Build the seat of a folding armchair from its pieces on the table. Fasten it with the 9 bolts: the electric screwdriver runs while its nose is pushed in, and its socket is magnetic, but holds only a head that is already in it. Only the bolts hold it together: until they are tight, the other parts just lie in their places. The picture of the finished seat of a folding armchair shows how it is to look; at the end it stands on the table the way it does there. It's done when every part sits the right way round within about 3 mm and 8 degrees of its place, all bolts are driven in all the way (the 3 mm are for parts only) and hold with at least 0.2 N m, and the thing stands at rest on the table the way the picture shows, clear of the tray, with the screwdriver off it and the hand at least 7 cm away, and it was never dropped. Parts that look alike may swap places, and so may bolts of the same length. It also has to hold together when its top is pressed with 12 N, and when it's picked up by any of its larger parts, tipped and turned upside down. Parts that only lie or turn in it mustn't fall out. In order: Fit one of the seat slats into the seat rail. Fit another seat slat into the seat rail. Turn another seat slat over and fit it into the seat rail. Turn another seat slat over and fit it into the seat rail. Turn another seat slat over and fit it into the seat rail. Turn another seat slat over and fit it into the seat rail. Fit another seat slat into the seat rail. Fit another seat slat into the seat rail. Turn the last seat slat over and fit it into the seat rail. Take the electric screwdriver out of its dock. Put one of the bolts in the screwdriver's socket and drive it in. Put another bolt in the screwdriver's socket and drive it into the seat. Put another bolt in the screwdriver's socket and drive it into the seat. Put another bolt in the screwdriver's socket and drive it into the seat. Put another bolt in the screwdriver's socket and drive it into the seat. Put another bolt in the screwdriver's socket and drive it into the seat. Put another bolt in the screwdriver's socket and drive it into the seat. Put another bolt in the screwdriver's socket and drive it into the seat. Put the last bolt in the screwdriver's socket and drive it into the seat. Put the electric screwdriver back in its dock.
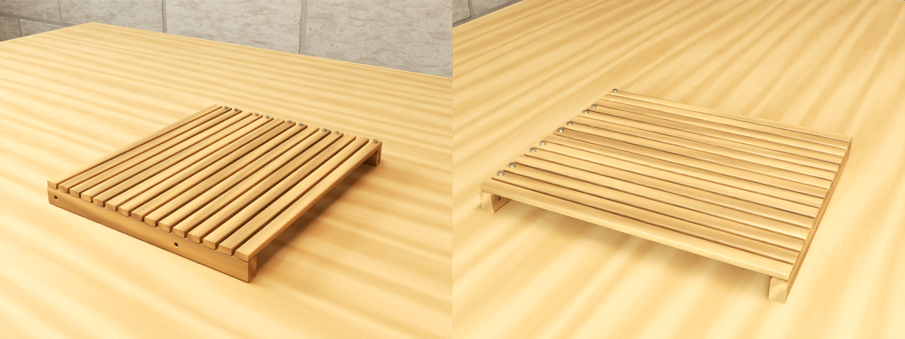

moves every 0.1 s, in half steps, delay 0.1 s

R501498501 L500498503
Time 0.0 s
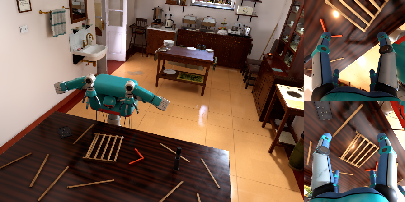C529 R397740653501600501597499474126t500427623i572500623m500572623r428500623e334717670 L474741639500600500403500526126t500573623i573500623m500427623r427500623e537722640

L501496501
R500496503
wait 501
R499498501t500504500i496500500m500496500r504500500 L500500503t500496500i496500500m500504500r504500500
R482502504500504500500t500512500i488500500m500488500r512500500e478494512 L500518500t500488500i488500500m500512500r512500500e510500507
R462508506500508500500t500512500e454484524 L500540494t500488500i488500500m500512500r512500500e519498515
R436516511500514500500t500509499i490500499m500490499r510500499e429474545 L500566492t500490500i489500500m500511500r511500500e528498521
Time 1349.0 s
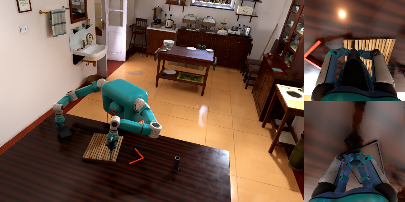C529 R321822674501600499581499442000t500494624i507500624m500505624r495500624e328778746 L448787582487599492425485436022t500518622i520500622m500483622r486500622e524750592

R504476499499490496500 L538508491508500531500t502479487i467498477m509532477r521498487
R506478495496476490500 L541508491509500533500t502479487i467498477m509531477r521498487
R507482490492460483500 L540510490509500533500t502479487i467498477m509532476r521498487
R507482487489448480500 L537510493508500529500t502479487i467498477m509532476r521498487
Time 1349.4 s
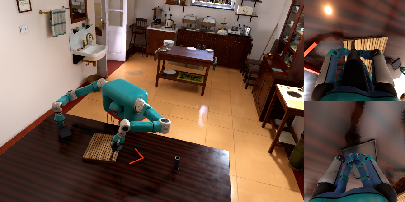C529 R322817673507600497588493454000t500494624i507500624m500505624r495500624e328776746 L455788580464593498430472434022t500518622i520500622m500483622r486500622e541745600

R507482487488444478500 L531508495506500524500t502479487i467498477m509532476r521498487
R507482487482444478500 L518504496504500516500t502479487i467498477m509532476r521498487
R507482487479444478500 L507496499501500507500t502479487i467498477m509532476r521498487
R507482487478444480500 L503480500t502479487i467498478m509532477r521498487
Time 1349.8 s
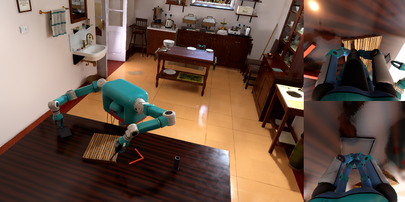C529 R324814670525597492597475494000t500494624i507500624m500505624r496500624e328775744 L460790579450587501435464433022t500518622i520500622m500483622r486500622e551734609

R509480486475444479500 L497466503499502501500t502479487i468498479m509532477r521498487
R509482489474448481500 L488462511496508501500t502479487i468498478m509532476r521498487
R507484490474452484500 L475468523493516501500t502479487i467498477m509532476r521498487
R505486490478464488500 L454478541487528504500t502479487i467498477m509532477r521498487
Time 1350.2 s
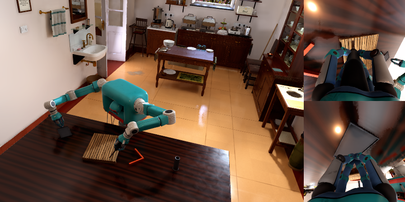C529 R325811667542590489586465537000t500493624i507500624m500505624r496500624e329774741 L458784580450586502433462436022t500518622i520500622m500483622r486500622e551731610

R504490493485476492500 L435484559481540507500t502479487i467498477m509532476r521498487
R503492497490488495500 L425486566477544508500t502479487i467498477m509532476r521498487
R501496501496496498500 L422486569477546508500t502479487i467498477m509532476r521498487
R500498503 L422488566477546508500t502479487i467498477m509532476r521498487
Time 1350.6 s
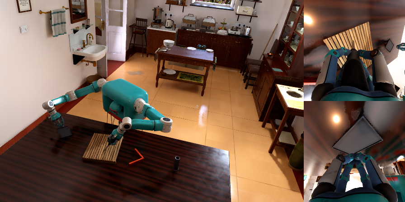C529 R326809666549586486577465554000t500493624i507500624m500505624r496500624e329774739 L444782593447585505420452465022t500518622i520500622m500483622r486500622e545744603

L423490564476546509500t502479487i467498477m509532476r521498487
L425490563476544512500t502479487i467498477m509532476r521498487
L426490564476544512500t502479487i467498477m509532476r521498487
L427490566474544511500t502479487i467498477m509532476r521498487
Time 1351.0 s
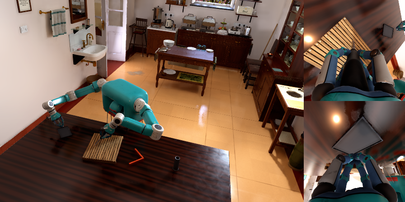C529 R326809666549586486577465554000t500493624i507500624m500505624r496500624e329774739 L427780606443582509418443502022t500518622i520500622m500483622r486500622e528755594

L425490566474544511500t502479487i467498477m509532477r521498487
L423490567476542512500t502479487i467498477m509532477r521498487
R501496501 L424490569476542512500t502479487i467498477m509532476r521498487
L424488569473542512500t502479487i467498477m509532476r521498487
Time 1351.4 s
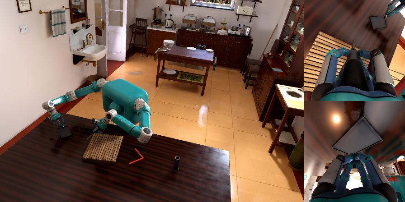C529 R326809666549586487577465554000t500493624i507500624m500505624r496500624e329774739 L409779621440579512430441539022t500518622i520500622m500483622r486500622e507761590

L423488567473542515500t502479487i467498477m509532477r521498487
L423488564473542515500t502479487i467498477m509531477r521498487
L423488564473542515500t502479487i467498477m509532477r521498487
L422486563473540515500t502479487i467498477m509532476r521498487
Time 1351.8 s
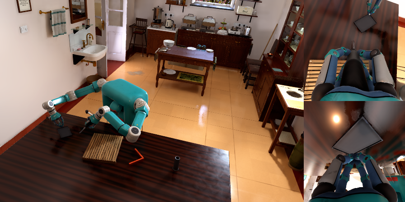C529 R326809666549586487577465554000t500493624i507500624m500505624r496500624e329774739 L394778633438577515449445567022t500518622i520500622m500483622r486500622e486762591

L422488563473540515500t502479487i467498477m509532476r521498487
L425488566471540516500t502479487i467498477m509531477r521498487
L427490566471538516500t502479487i467498477m509531477r521498487
L428496560473534515500t502479487i467498477m509532477r521498487
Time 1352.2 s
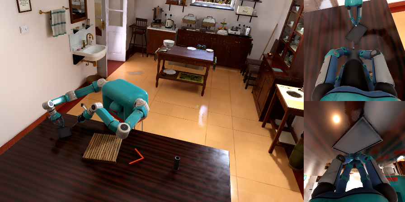C529 R326809666549586487577465554000t500493624i507500624m500505624r496500624e329774739 L375776649434573519483461590022t500518622i520500622m500483622r486500622e467760597

L432506553477530513500t502479487i467498477m509532476r521498487
L450516534488518508500t502479487i467498477m509532477r521498487
L468520516496506504500t502479487i467498477m509531477r521498487
L487514504t502479487i467498477m509531477r521498487
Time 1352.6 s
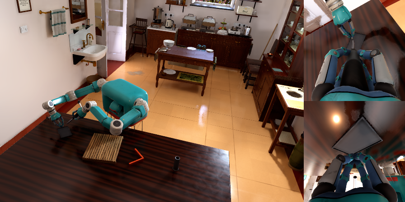C529 R326809666549586487577465554000t500493624i507500624m500505624r496500624e329774739 L361779658433571522502473596022t500518622i520500622m500483622r486500622e454759605

Lt502479488i467498477m509532477r521498487
L501496499t502479488i467498477m509532477r521498487
Lt502479487i467498477m509532477r521498487
Lt502479487i467498477m509531477r521498487
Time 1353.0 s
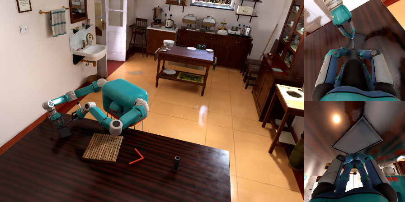C529 R326809666549586487577465554000t500493624i507500624m500505624r496500624e329774739 L360780658433571521502473596022t500518622i520500622m500483622r486500622e453760606

Lt502479487i467498477m509531477r521498487
Lt502479488i467498477m509532477r521498487
Lt502479488i467498477m509532477r521498487
Lt502479488i467498477m509532477r521498487
Lt502479487i467498477m509531477r521498487
Lt502479487i467498477m509531477r521498487
Lt502479488i467498477m509532477r521498487
Lt502479488i467498477m509532477r521498487
Lt502479488i467498477m509532477r521498487
Lt502479487i467498477m509531477r521498487
Lt502479487i467498477m509531477r521498487
Lt502479488i467498477m509532477r521498487
Lt502479488i467498477m509532477r521498487
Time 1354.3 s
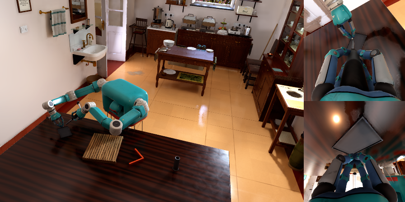C529 R326809666549586487577465554000t500493624i507500624m500505624r496500624e329774739 L360780658432571521502473596022t500518622i520500622m500483622r486500622e453760606

Lt502479488i467498477m509532477r521498487
Lt502479487i467498477m509531477r521498487
Lt502479487i467498477m509531477r521498487
Lt502479488i467498477m509532477r521498487
Lt502479488i467498477m509532477r521498487
Lt502479488i467498477m509532477r521498487
Lt502479488i467498477m509531477r521498487
Lt502479488i467498477m509531477r521498487
Lt502479488i467498477m509532477r521498487
Lt502479488i467498477m509532477r521498487
Lt502479488i467498477m509532477r521498487
L500496503t502479488i467498477m509531477r521498487
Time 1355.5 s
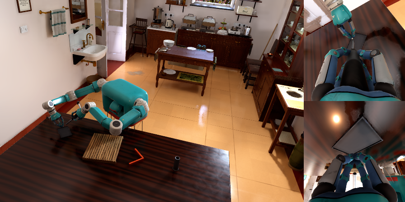C529 R326809666549586487577465554000t500493624i507500624m500505624r496500624e329774739 L360780658432571521502473596022t500518622i520500622m500483622r486500622e453760606

L494502503497504500500t502479488i467498477m509531477r521498487
L487506504494506500500t502479488i467498477m509532477r521498487
L483508505493508501500t502479488i467498477m509532477r521498487
L481510507491508503500t502479488i467498477m509532477r521498487
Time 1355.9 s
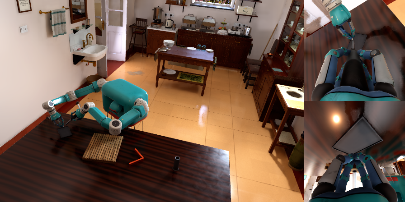C529 R326809666549586487577465554000t500493624i507500624m500505624r496500624e329774739 L358782658433571522505475597022t500518622i520500622m500483622r486500622e452760606

L481510507491508503500t502479488i467498477m509532477r521498487
L484506507494506503500t502479488i467498477m509532477r521498487
L493502504496504501500t502479488i467498477m509532477r521498487
Lt502479488i467498477m509532477r521498487
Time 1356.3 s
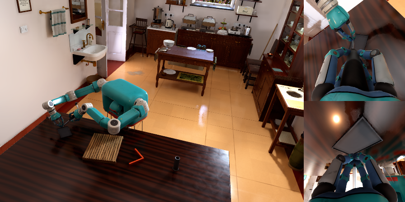C529 R326809666549586487577465554000t500493624i507500624m500505624r496500624e329774739 L354784659433571522511480597022t500518622i520500622m500483622r486500622e449760609

Lt502479488i467498477m509532477r521498487
Lt502479488i467498477m509532477r521498487
Lt502479488i467498477m509532477r521498487
L501496501t502479488i467498477m509532477r521498487
Lt502479488i467498477m509532477r521498487
Lt502479488i467498477m509531477r521498487
Lt502479488i467498477m509531477r521498487
Lt502479488i467498477m509532477r521498487
Lt502479488i467498477m509532477r521498487
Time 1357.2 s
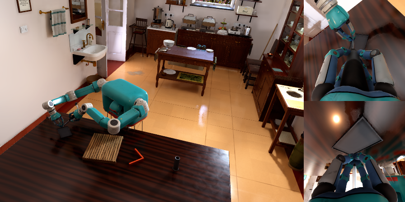C529 R326809666549586487577465554000t500493624i507500624m500505624r496500624e329774739 L354785659433571521511481598022t500518622i520500622m500483622r486500622e449760609

Lt502479488i467498477m509532477r521498487
Lt502479488i467498477m509532477r521498487
Lt502479488i467498477m509531477r521498487
Lt502479488i467498477m509531477r521498487
Lt502479488i467498477m509532477r521498487
Lt502479488i467498477m509532477r521498487
Lt502479488i467498477m509532477r521498487
Lt502479488i467498477m509531477r521498487
Lt502479488i467498477m509531477r521498487
Lt502479488i467498477m509532477r521498487
Lt502479488i467498477m509532477r521498487
Lt502479488i467498477m509532477r521498487
Lt502479488i467498477m509531477r521498487
L500496500t502479488i467498477m509531477r521498487
L497498500t502479488i467498477m509532477r521498487
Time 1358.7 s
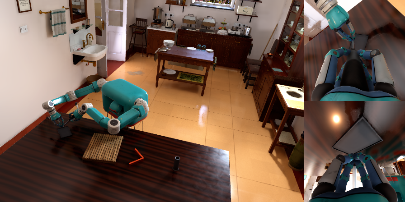C529 R326809666549586487577465554000t500493624i507500624m500505624r496500624e329774739 L354785659433571521511481598022t500518622i520500622m500483622r486500622e449760609

L497500500t502479488i467498477m509532477r521498487
L499500501t502479488i467498477m509532477r521498487
Lt502479488i467498477m509531477r521498487
L501496504t502479488i467498477m509531477r521498487
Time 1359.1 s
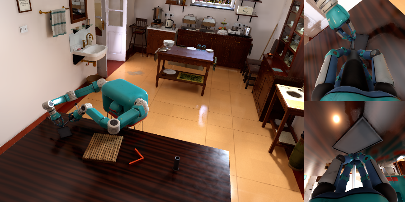C529 R326809666549586487577465554000t500493624i507500624m500505624r496500624e329774739 L353785659433571521511481598022t500518622i520500622m500483622r486500622e448760609

L500496503t502479488i467498477m509532477r521498487
Lt502479488i467498477m509532477r521498487
Lt502479488i467498477m509532477r521498487
L503496500t502479488i467498477m509531477r521498487
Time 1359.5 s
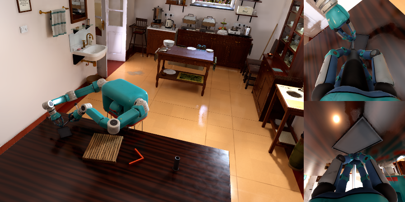C529 R326809666549586487577465554000t500493624i507500624m500505624r496500624e329774739 L353785659433571521511481598022t500518622i520500622m500483622r486500622e448760610

Lt502479488i467498477m509531477r521498487
Lt502479488i467498477m509532477r521498487
L503496503t502479488i467498477m509532477r521498487
Lt502479488i467498477m509532477r521498487
L500496503t502479488i467498477m509531477r521498487
Lt502479488i467498477m509531477r521498487
L500496500t502479488i467498477m509532477r521498487
